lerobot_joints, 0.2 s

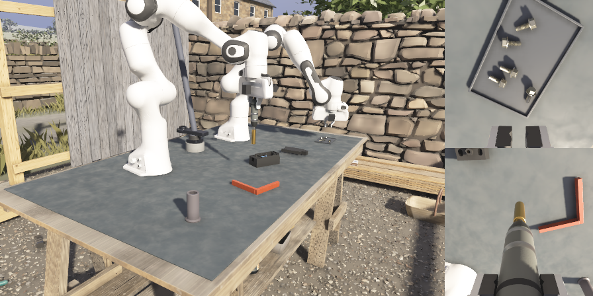R joints 7 -21 20 144 8 56 -39, 433 -167 300, 1 -1 -100, 87 -49 1, 31. L joints 21 27 -43 131 11 32 -90, 533 593 106, -11 18 -98, 87 49 -1, 10. Camera 1057 -1378 490, -52 81 -27, 84 54 2
{"right_j1.pos": 6.5, "right_j2.pos": -20.9, "right_j3.pos": 20.5, "right_j4.pos": 144.4, "right_j5.pos": 8.0, "right_j6.pos": 56.0, "right_j7.pos": -39.2, "right_grip.pos": 38, "left_j1.pos": 21.0, "left_j2.pos": 26.5, "left_j3.pos": -43.1, "left_j4.pos": 130.9, "left_j5.pos": 11.0, "left_j6.pos": 31.9, "left_j7.pos": -89.8, "left_grip.pos": 13}

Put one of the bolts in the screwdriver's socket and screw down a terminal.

{"right_j1.pos": 8.4, "right_j2.pos": -18.2, "right_j3.pos": 23.2, "right_j4.pos": 141.6, "right_j5.pos": 8.5, "right_j6.pos": 55.5, "right_j7.pos": -36.2, "right_grip.pos": 0, "left_j1.pos": 21.0, "left_j2.pos": 26.5, "left_j3.pos": -43.1, "left_j4.pos": 130.8, "left_j5.pos": 11.0, "left_j6.pos": 32.0, "left_j7.pos": -89.8, "left_grip.pos": 13}
